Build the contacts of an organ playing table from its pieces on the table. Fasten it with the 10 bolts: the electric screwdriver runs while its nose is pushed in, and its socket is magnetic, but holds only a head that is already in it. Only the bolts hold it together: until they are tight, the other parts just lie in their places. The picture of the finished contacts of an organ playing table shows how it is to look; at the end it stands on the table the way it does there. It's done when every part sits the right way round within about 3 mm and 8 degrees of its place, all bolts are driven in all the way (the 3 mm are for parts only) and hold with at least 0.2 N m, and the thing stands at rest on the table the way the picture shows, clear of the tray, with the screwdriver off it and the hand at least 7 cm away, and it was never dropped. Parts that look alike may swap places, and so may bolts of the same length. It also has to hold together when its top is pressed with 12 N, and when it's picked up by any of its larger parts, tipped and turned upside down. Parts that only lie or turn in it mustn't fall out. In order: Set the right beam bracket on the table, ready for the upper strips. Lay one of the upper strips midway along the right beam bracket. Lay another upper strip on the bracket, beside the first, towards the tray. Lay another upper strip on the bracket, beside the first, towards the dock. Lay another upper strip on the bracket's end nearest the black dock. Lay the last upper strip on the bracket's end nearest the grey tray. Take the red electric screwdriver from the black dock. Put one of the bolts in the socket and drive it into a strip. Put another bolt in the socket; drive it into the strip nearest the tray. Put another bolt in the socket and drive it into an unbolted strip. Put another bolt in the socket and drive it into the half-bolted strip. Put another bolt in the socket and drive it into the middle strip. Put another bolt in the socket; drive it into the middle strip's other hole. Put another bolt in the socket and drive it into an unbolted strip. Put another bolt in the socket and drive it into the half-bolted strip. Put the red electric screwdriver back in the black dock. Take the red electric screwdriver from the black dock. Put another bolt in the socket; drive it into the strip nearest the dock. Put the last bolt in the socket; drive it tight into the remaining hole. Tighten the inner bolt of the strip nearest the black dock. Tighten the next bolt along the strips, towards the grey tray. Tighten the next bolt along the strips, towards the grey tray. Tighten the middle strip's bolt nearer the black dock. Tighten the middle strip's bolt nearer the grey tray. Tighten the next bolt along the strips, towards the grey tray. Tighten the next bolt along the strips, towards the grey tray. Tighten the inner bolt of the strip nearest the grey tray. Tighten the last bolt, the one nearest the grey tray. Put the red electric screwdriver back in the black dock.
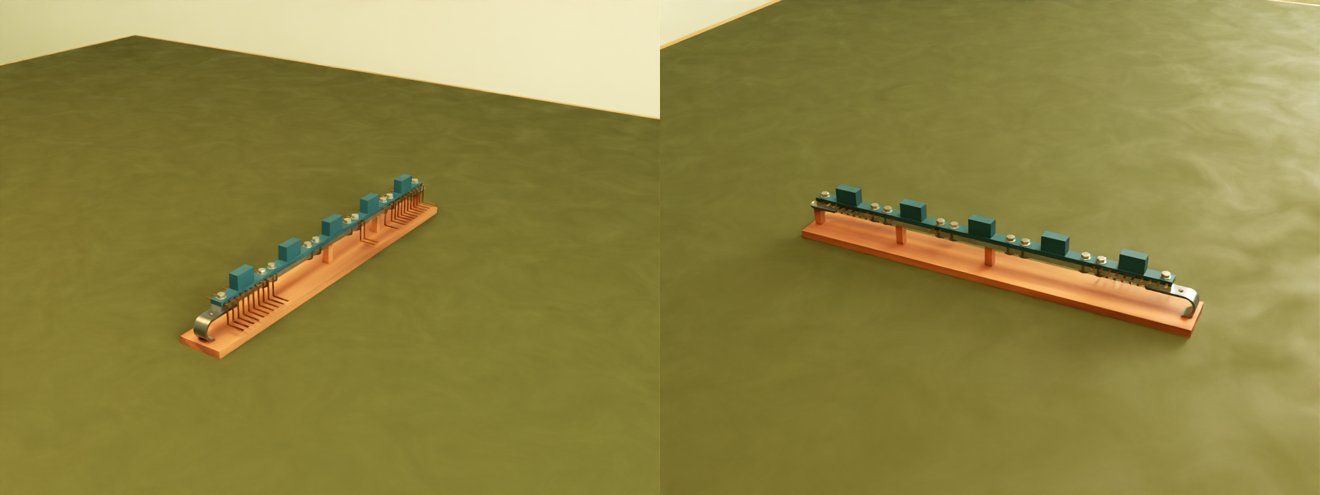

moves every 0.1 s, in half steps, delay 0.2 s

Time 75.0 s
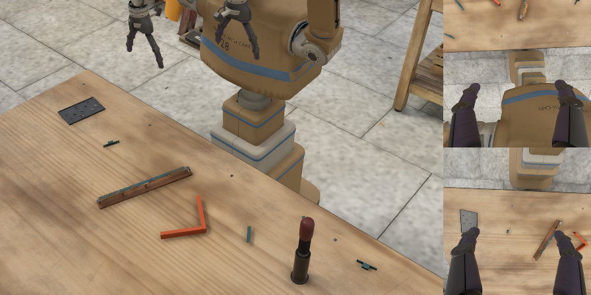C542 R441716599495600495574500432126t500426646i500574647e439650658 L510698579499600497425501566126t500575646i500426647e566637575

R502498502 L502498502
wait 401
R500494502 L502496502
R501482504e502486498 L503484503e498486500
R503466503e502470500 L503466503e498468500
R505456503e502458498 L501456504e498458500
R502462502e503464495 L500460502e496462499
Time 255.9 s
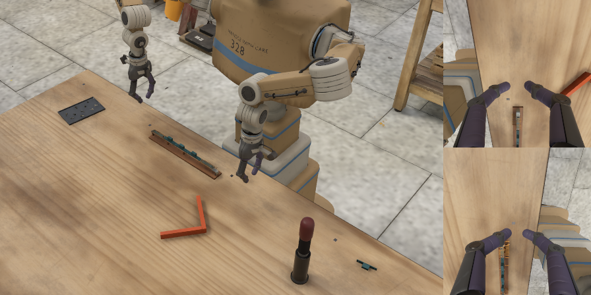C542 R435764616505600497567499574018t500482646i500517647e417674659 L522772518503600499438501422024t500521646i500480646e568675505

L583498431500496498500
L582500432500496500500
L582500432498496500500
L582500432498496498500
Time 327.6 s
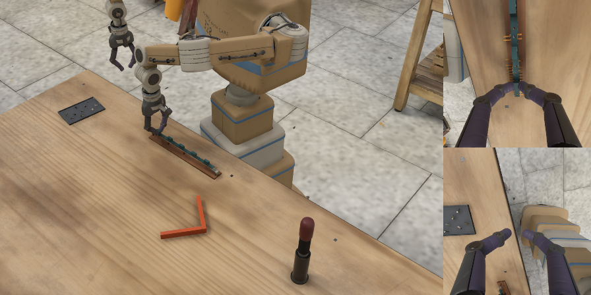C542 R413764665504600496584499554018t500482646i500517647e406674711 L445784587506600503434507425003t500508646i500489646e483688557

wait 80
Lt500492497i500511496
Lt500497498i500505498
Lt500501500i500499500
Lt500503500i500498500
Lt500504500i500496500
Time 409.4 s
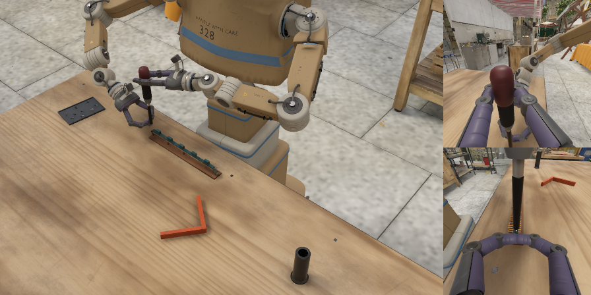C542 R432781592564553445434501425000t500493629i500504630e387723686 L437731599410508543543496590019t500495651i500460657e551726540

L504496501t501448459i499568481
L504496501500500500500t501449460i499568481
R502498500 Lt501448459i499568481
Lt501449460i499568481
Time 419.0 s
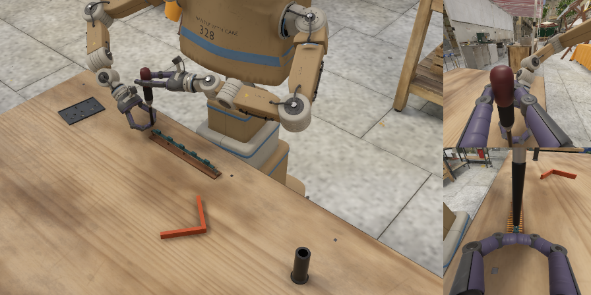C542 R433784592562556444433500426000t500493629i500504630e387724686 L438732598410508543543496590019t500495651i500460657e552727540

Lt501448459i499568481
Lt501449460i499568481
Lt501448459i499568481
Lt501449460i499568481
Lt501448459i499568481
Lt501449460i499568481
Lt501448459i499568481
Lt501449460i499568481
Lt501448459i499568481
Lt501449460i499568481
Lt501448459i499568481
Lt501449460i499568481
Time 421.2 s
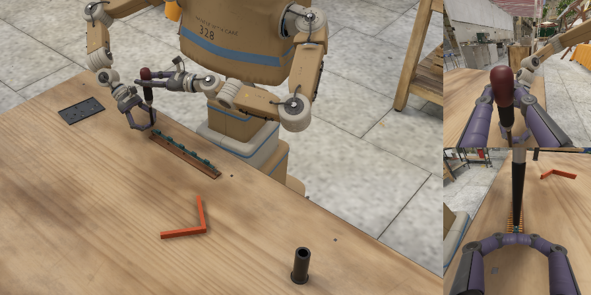C542 R433784592562556444433500426000t500493629i500504630e387724686 L438732598410508543543496590019t500495651i500460657e552727540

L505506497t501448459i499568481
L504504499t501449460i499568481
Lt501448459i499568481
Lt501449460i499568481
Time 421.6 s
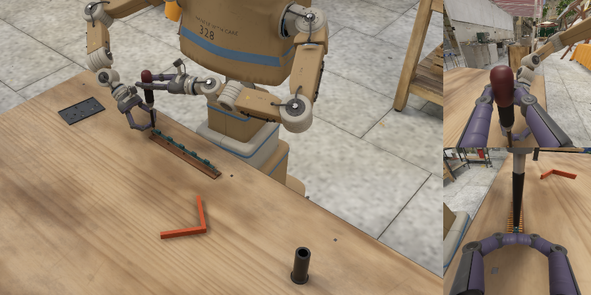C542 R433784592562556444433500426000t500493629i500504630e387724686 L438734598410508543543496590019t500495651i500460657e553728540

Lt501448459i499568481
Lt501449460i499568481
Lt501448459i499568481
Lt501449460i499568481
Lt501448459i499568481
Lt501449460i499568481
Lt501448459i499568481
Lt501449460i499568481
Lt501448459i499568481
Lt501449460i499568481
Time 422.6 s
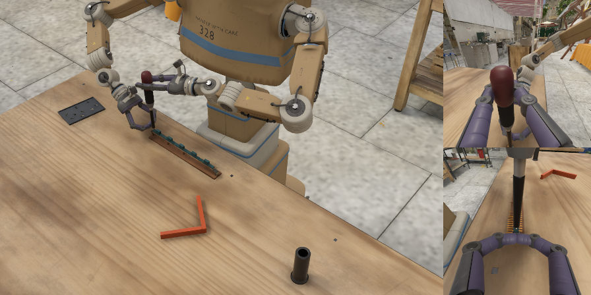C542 R433784592562556444433500426000t500493629i500504630e387724686 L438735598410508543543496590019t500495651i500460657e553728540

Lt501448459i499568481
Lt501449460i499568481
Lt501448459i499568481
Lt501449460i499568481
Lt501448459i499568481
Lt501449460i499568481
Lt501448459i499568481
L504500499t501449460i499568481
L506504499t501448459i499568481
L506506501t501449460i499568481
Lt501448459i499568481
L502502502t501449460i499568481
Lt501448459i499568481
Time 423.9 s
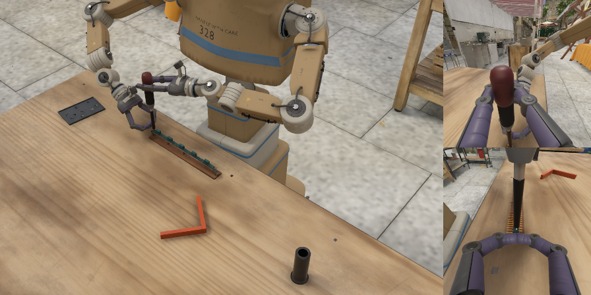C542 R433784592562556444433500426000t500493629i500504630e387724686 L439735597410508543543496590019t500495651i500460657e554729540

Lt501449460i499568481
L502500500t501448459i499568481
Lt501449460i499568481
Lt501448459i499568481
Lt501449460i499568481
Lt501448459i499568481
Lt501449460i499568481
Lt501448459i499568481
Lt501449460i499568481
Lt501448459i499568481
Lt501449460i499568481
Lt501448459i499568481
Lt501449460i499568481
Lt501448459i499568481
Lt501449460i499568481
Lt501448459i499568481
Lt501449460i499568481
Lt501448459i499568481
Lt501449460i499568481
Lt501448459i499568481
Lt501449460i499568481
Lt501448459i499568481
L504498499t501449460i499568481
L504494501t501448459i499568481
L502490502t501449460i499568481
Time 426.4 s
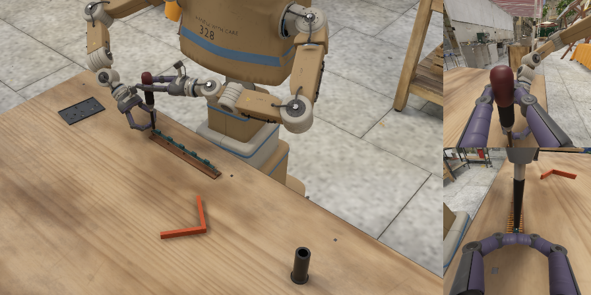C542 R433784592562556444433500426000t500493629i500504630e387724685 L439735597410508543543496590019t500495651i500460657e553729540

L501484504t501448459i499568481
L501480504t501449460i499568481
L501480506t501448459i499568481
L501484504t501449460i499568481
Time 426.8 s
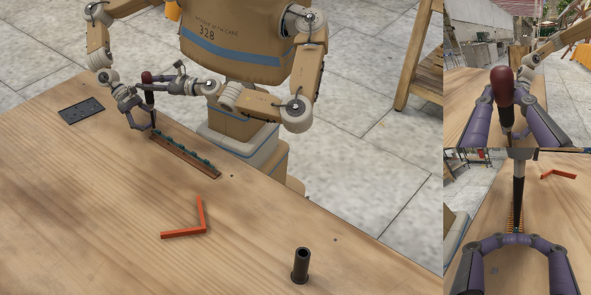C542 R433784592562556444433500426000t500493629i500504630e387724686 L438734598410508543543496590019t500495651i500460657e553728540

L503488503t501448459i499568481
Lt501449460i499568481
Lt501448459i499568481
Lt501449460i499568481
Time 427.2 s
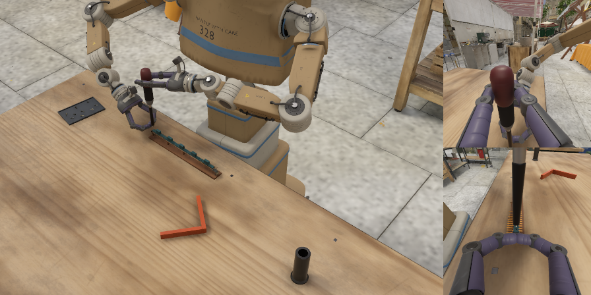C542 R433784592562556444433500426000t500493629i500504630e387724686 L438732598410508543543496590019t500495651i500460657e552727540

Lt501448459i499568481
Lt501449460i499568481
Lt501448459i499568481
Lt501449460i499568481
Lt501448459i499568481
Lt501449460i499568481
Lt501448459i499568481
Lt501449460i499568481
Lt501448459i499568481
Lt501449460i499568481
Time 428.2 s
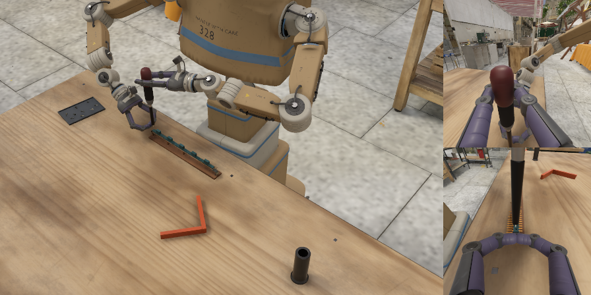C542 R433784592562556444433500426000t500493629i500504630e387724686 L438732598410508543543496590019t500495651i500460657e552727540

Lt501448459i499568481
Lt501449460i499568481
Lt501448459i499568481
Lt501449460i499568481
Lt501448459i499568481
Lt501449460i499568481
Lt501448459i499568481
Lt501449460i499568481
Lt501448459i499568481
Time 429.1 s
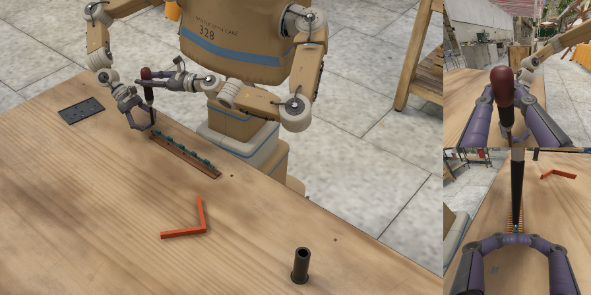C542 R433784592562556444433500426000t500493629i500504630e387724686 L438732598410508543543496590019t500495651i500460657e552727540

Lt501449460i499568481
Lt501448459i499568481
Lt501449460i499568481
Lt501448459i499568481
Lt501449460i499568481
Lt501448459i499568481
Lt501449460i499568481
Lt501448459i499568481
Lt501449460i499568481
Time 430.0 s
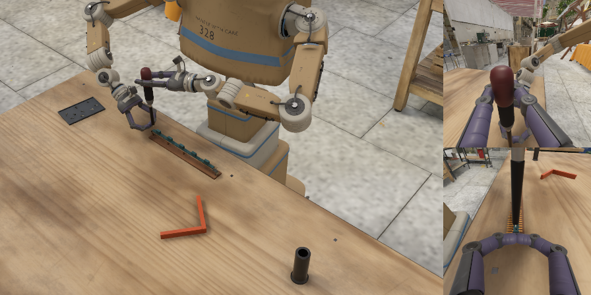C542 R433784592562556444433500426000t500493629i500504630e387724686 L438732598410508543543496590019t500495651i500460657e552727540

Lt501448459i499568481
Lt501449460i499568481
Lt501448459i499568481
Lt501449460i499568481
Lt501448459i499568481
Lt501449460i499568481
Lt501448459i499568481
Lt501449460i499568481
Lt501448459i499568481
Lt501449460i499568481
Lt501448459i499568481
Lt501449460i499568481
Lt501448459i499568481
L502498500t501449460i499568481
L504500499t501448459i499568481
L504504499t501449460i499568481
L505508497t501448459i499568481
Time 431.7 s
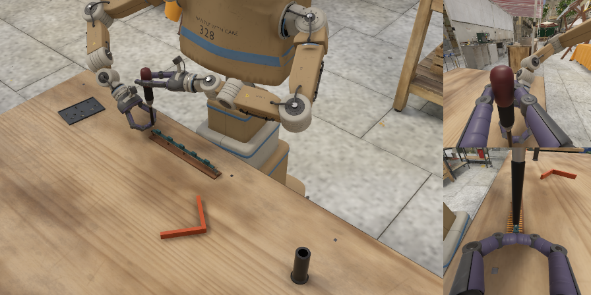C542 R433784592562556444433500426000t500493629i500504630e387724686 L438732598410508543543496590018t500495651i500460657e552727540

L505508497t501449460i499568481
L504506499t501448459i499568481
L502502500t501449460i499568481
L502500500t501448459i499568481e498494498
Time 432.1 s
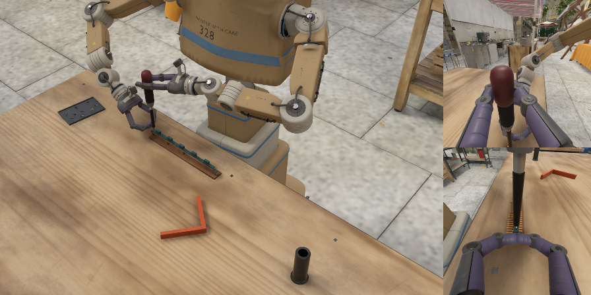C542 R433784592562556444433500426000t500493629i500504630e387724686 L439734598410508543543496590018t500495651i500460657e553728540

Lt501449460i499568481
Lt501448459i499568481
Lt501449460i499568481
Lt501448459i499568481
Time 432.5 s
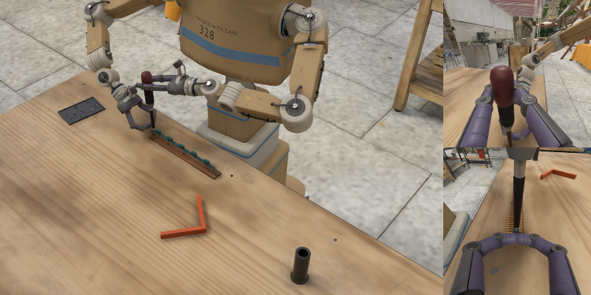C542 R433784592562556444433500426000t500493629i500504630e387724686 L438735598410508543543496590019t500495651i500460657e553728540

Lt501449460i499568481
Lt501448459i499568481
Lt501449460i499568481
Lt501448459i499568481
Lt501449460i499568481
Lt501448459i499568481
Lt501449460i499568481
Lt501448459i499568481
Lt501449460i499568481
Lt501448459i499568481
Lt501449460i499568481
Lt501448459i499568481
Lt501449460i499568481
Lt501448459i499568481
Lt501449460i499568481
L505500503t501448459i499568481
L507504505t501449460i499568481
L505504503t501448459i499568481
L502502500t501449460i499568481
L502502498t501448459i499568481
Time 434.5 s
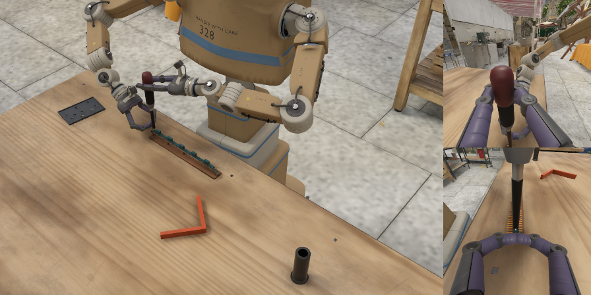C542 R433784592562556444433500426000t500493629i500504630e387724686 L439735598410508543543496590018t500495651i500460657e554729540

Lt501449460i499568481
Lt501448459i499568481
L502500500t501449460i499568481
Lt501448459i499568481
Lt501449460i499568481
Lt501448459i499568481
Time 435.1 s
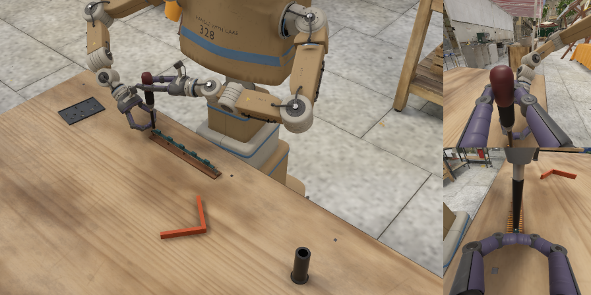C542 R433784592562556444433500426000t500493629i500504630e387724685 L439735598410508543543496590018t500495651i500460657e553729540

Lt501449460i499568481
Lt501448459i499568481
Lt501449460i499568481
Lt501448459i499568481
Lt501449460i499568481
Lt501448459i499568481
Lt501449460i499568481
Lt501448459i499568481
Lt501449460i499568481
Lt501448459i499568481
Lt501449460i499568481
Lt501448459i499568481
Lt501449460i499568481
Lt501448459i499568481
Lt501449460i499568481
Lt501448459i499568481
Lt501449460i499568481
L504500499t501448459i499568481
L504498499t501449460i499568481
L504494499t502448459i499568481
L502488502t501449460i499568481
L501484504t502448459i499568481
L501480506t501449460i499568481
L501480506t502448459i499568481
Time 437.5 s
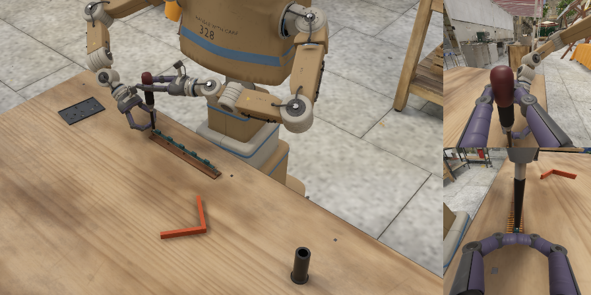C542 R433784592562556444433500426000t500493629i500504630e387724685 L439735597410508543543496590018t500495651i500460657e553728540

L503484503t501449460i499568481
L503490503t502448459i499568481
Lt502449460i499568481
Lt502448459i499568481
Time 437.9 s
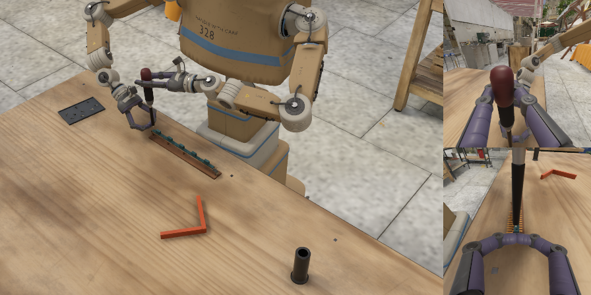C542 R433784592562556444433500426000t500493629i500504630e387724686 L438732598410508543543496590018t500495651i500460657e552727540

Lt502449460i499568481
Lt502448459i499568481
Lt502449460i499568481
Lt502448459i499568481
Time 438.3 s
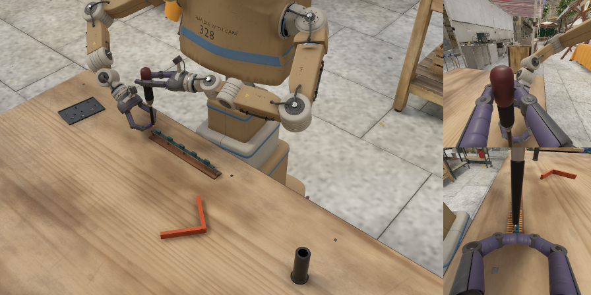C542 R433784592562556444433500426000t500493629i500504630e387724686 L438732598410508543543496590018t500495651i500460657e552727540

Lt502449460i499568481
Lt502448459i498568481
Lt502449460i498568481
Lt502448459i498568481
Lt502449460i498568481
Lt502448459i498568481
Lt502449460i498568481
Lt502448459i498568481
Lt502449460i498568481
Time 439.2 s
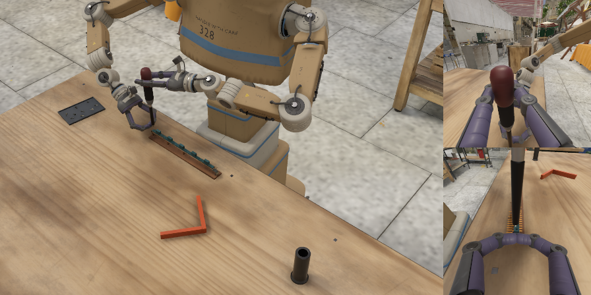C542 R433784592562556444433500426000t500493629i500504630e387724686 L438732598410508543543496590018t500495651i500460657e552727540

Lt502448459i498568481
Lt502449460i498568481
Lt502448459i498568481
Lt502449460i498568481
Lt502448459i498568481
Lt502449460i498568481
Lt502448459i498568481
Lt502449460i498568481
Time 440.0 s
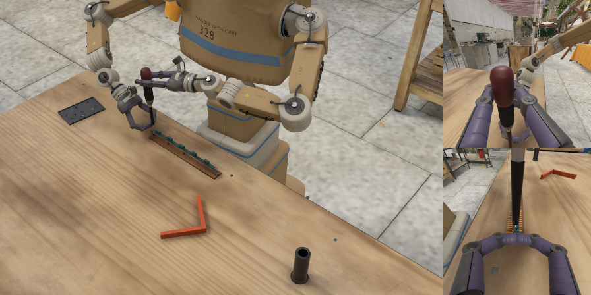C542 R433784592562556444433500426000t500493629i500504630e387724686 L438732598410508543543496590018t500495651i500460657e552727540

Lt502448459i498568481
Lt502449460i498568481
Lt502448459i498568481
Lt502449460i498568481
Lt502448459i498568481
Lt502449460i498568481
Lt502448459i498568481
Lt502449460i498568481
Lt502448459i498568481
Lt502449460i498568481
Lt502448459i498568481
Lt502449460i498568481
Lt502448459i498568481
Lt502449460i498568481
Lt502448459i498568481
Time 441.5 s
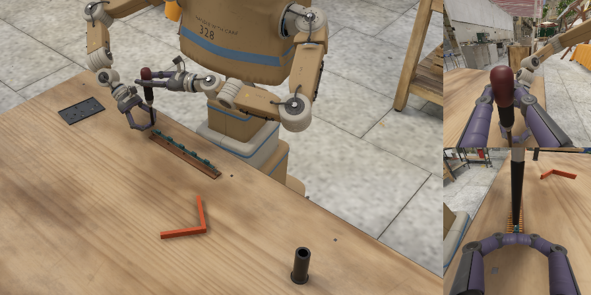C542 R433784592562556444433500426000t500493629i500504630e387724686 L438732598410508543543496590018t500495651i500460657e552727540

Lt502449460i498568481
Lt502448459i498568481
Lt502449460i498568481
Lt502448459i498568481
Lt502449460i498568481
Lt502448459i498568481
Lt502449460i498568481
Lt502448459i498568481
Lt502449460i498568481
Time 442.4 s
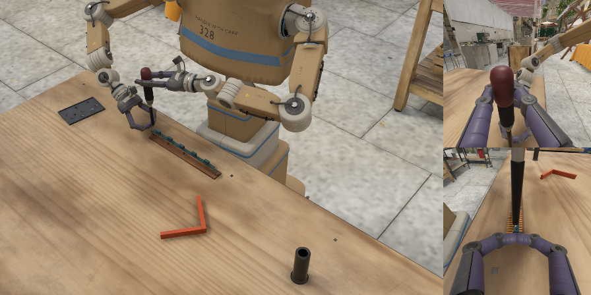C542 R433784592562556444433500426000t500493629i500504630e387724686 L438732598410508543543496590018t500495651i500460657e552727540

L504496499t502448459i498568481
L503500497t502449460i498568481
L503504497t502448459i498568481
L505508497t502449460i498568481
L505508497t502448459i498568481
L503506497t502449460i498568481
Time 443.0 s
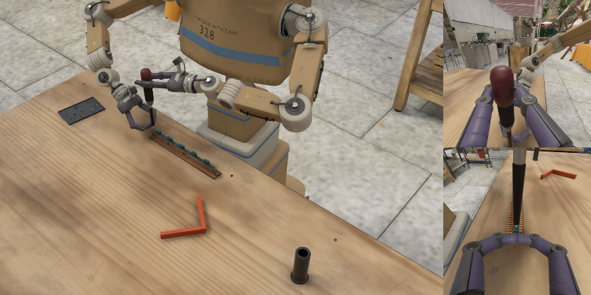C542 R433784592562556444433500426000t500493629i500504630e387724686 L438733598410508543543496590018t500495651i500460657e553727540

L504502499t502448459i498568481
Lt502449460i498568481
Lt502448459i498568481
Lt502449460i498568481
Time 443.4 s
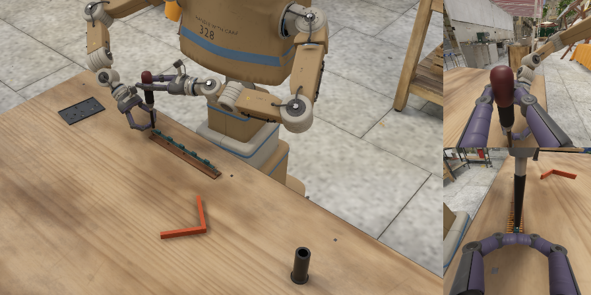C542 R433784592562556444433500426000t500493629i500504630e387724686 L439734597410508543543496590018t500495651i500460657e553728540

L502498500t502448459i498568481
Lt502449460i498568481
L502496502t502448459i498568481
Lt502449460i498568481
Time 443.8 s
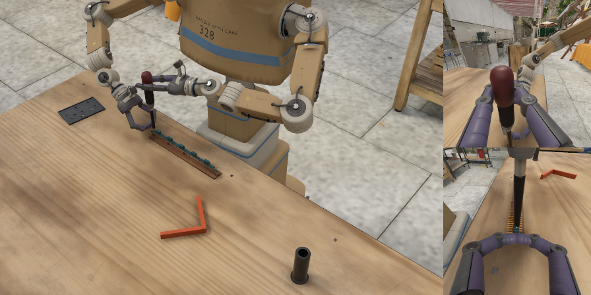C542 R433784592562556444433500426000t500493629i500504630e387724686 L439735597410508543543496590018t500495651i500460657e554728540

Lt502448459i498568481
Lt502449460i498568481
Lt502448459i498568481
Lt502449460i498568481
Lt502448459i498568481
Lt502449460i498568481
Lt502448459i498568481
Lt502449460i498568481
Lt502448459i498568481
Lt502449460i498568481
Lt502448459i498568481
Lt502449460i498568481
Lt502448459i498568481
Lt502449460i498568481
L502498502t502448459i498568481
L502504500t502449460i498568481
L502506500t502448459i498568481
Lt502449460i498568481
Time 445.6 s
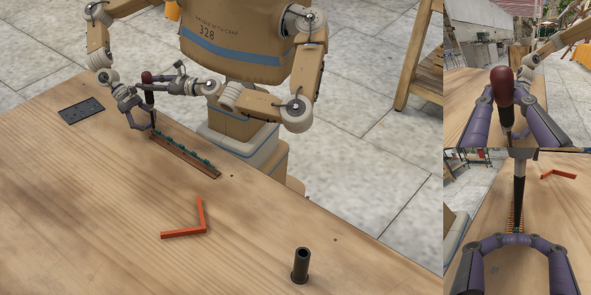C542 R433784592562556444433500426000t500493629i500504630e387724686 L439735597410508543543496590018t500495651i500460657e553729540

L504498501t502448459i498568481
Lt502449460i498568481
L504496501t502448459i498568481
Lt502449460i498568481
Lt502448459i498568481
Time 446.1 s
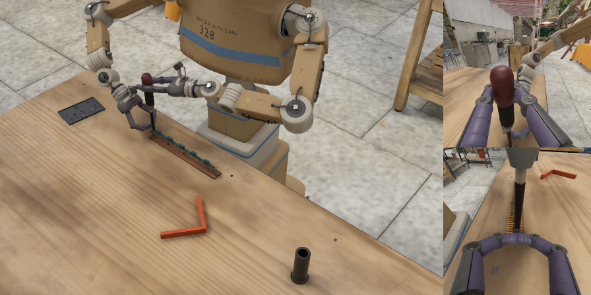C542 R433784592562556444433500426000t500493629i500504630e387724686 L439736597410508543543496590018t500495651i500460657e554729541

Lt502449460i498568481
Lt502448459i498568481
Lt502449460i498568481
Lt502448459i498568481
Lt502449460i498568481
Lt502448459i498568481
Lt502449460i498568481
Lt502448459i498568481
Lt502449460i498568481
Lt502448459i498568481
Lt502449460i498568481
Lt502448459i498568481
Lt502449460i498568481
Lt502448459i498568481
Lt502449460i498568481
Lt502448459i498568481
Lt502449460i498568481
Lt502448459i498568481
Lt502449460i498568481
Lt502448459i498568481
Lt502449460i498568481
Lt502448459i498568481
Lt502449460i498568481
Lt502448459i498568481
Lt502449460i498568481
Lt502448459i498568481
Lt502449460i498568481
Lt502448459i498568481
Lt502449460i498568481
Lt502448459i498568481
Lt502449460i498568481
Lt502448459i498568481
Lt502449460i498568481
Lt502448459i498568481
Lt502449460i498568481
Lt502448459i498568481
Lt502449460i498568481
L505500503t502448459i498568481
L505504503t502449460i498568481
Lt502448459i498568481
L502500500t502449460i498568481
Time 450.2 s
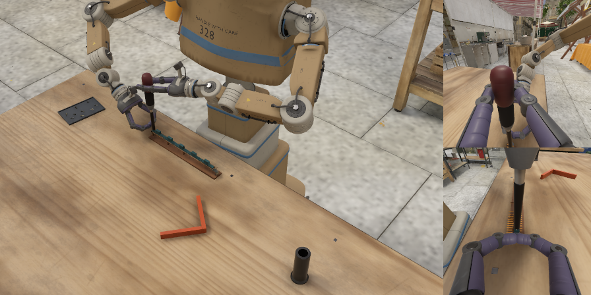C542 R433784592562556444433500426000t500493629i500504630e387724686 L439736598410508543543496590018t500495651i500460657e554729541

L502500498t502448459i498568481
Lt502449460i498568481
Lt502448459i498568481
Lt502449460i498568481
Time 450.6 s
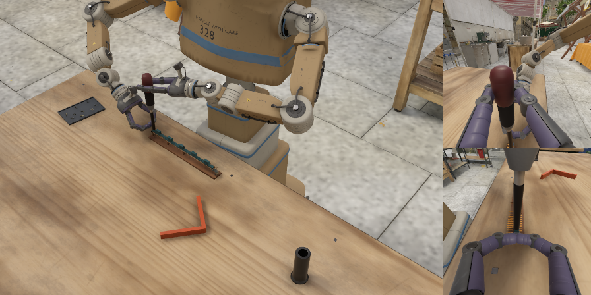C542 R433784592562556444433500426000t500493629i500504630e387724685 L439737597410508543543496590018t500495651i500460657e554730541

Lt502448459i498568481
Lt502449460i498568481
Lt502448459i498568481
Lt502449460i498568481
Lt502448459i498568481
Lt502449460i498568481
Lt502448459i498568481
Lt502449460i498568481
Lt502448459i498568481
Lt502449460i498568481
Lt502448459i498568481
Lt502449460i498568481
Lt502448459i498568481
Lt502449460i498568481
Lt502448459i498568481
Lt502449460i498568481
Lt502448459i498568481
Lt502449460i498568481
Lt502448459i498568481
Lt502449460i498568481
Lt502448459i498568481
Lt502449460i498568481
Lt502448459i498568481
Lt502449460i498568481
Lt502448459i498568481
Lt502449460i498568481
Lt502448459i498568481
Lt502449460i498568481
Lt502448459i498568481
Lt502449460i498568481
Lt502448459i498568481
Lt502449460i498568481
Lt502448459i498568481
Lt502449460i498568481
Lt502448459i498568481
Lt502449460i498568481
Lt502448459i498568481
Lt502449460i498568481
Lt502448459i498568481
Lt502449460i498568481
Lt502448459i498568481
Lt502449460i498568481
Lt502448459i498568481
Lt502449460i498568481
Lt502448459i498568481
Lt502449460i498568481
Lt502448459i498568481
L502502502t502449460i498568481
L502506502t502448459i498568481
Lt502449460i498568481
L504506499t502448459i498568481
Lt502449460i498568481
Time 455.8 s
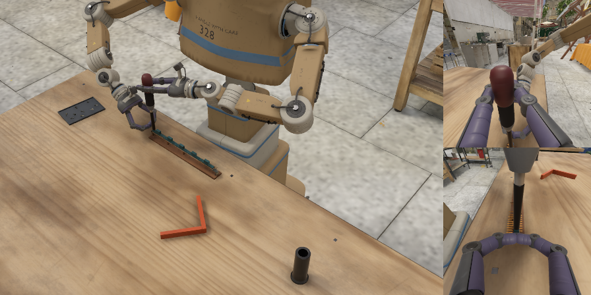C542 R433784592562556444433500426000t500493629i500504630e387724685 L438737597410508543543496590018t500495651i500460657e554730541

Lt502448459i498568481
Lt502449460i498568481
Lt502448459i498568481
Lt502449460i498568481
